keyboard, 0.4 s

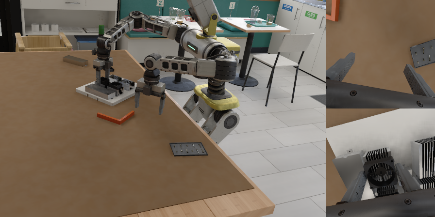R -255 745 1801, 1 100 -1, 53 1 85, 60. L 9 666 1344, 0 100 0, 92 0 -38, 100. Base. Camera 818, 5 44 90, 99 -11 0

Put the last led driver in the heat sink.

R> d4 r28 w2
